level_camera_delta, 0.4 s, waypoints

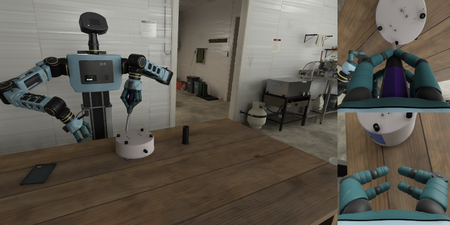R -386 431 911, 51 81 29, 32 13 -94, 15, tips 19 -16 109, 19 15 109, -19 15 109, -19 -15 109. L -188 274 966, -16 98 -12, 96 13 -24, 0, tips 20 8 128, 19 -9 129, -19 -6 128, -19 8 129. Base. Camera 1320, 1 30 95, 100 -2 0

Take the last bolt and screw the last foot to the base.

R409532469494522522503t500499500i500502500m500501500r500498500 L482506472514469488499t499488494i500521488m500519489r500479488 B500500500
